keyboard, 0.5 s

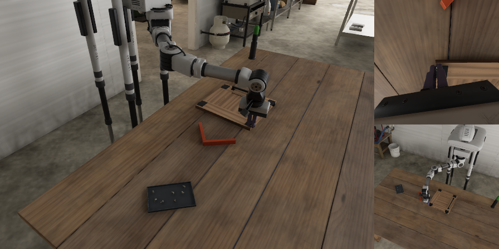R 272 637 854, 8 98 18, -91 0 40, 5. Base. Camera 672, 0 60 80, 100 0 0

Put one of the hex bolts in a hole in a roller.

> f2 x1
